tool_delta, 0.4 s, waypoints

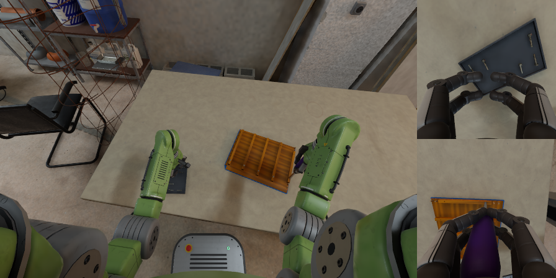R 383 661 303, 0 100 -2, -34 -2 -94, 0, tips 20 -5 142, 18 7 144, -18 11 145, -18 -19 146. L -160 781 353, -4 100 2, -52 -1 -85, 11, tips 18 13 130, 18 -14 130, -18 -13 130, -18 13 130. Base. Head 0 56. Camera 1568, 0 83 56, 100 0 0

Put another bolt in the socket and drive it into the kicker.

R500500505500500500501t498509495i500478488m500477487r500529487 L500500500500500500501t500500500i500500500m500499500r500501500 B500500500
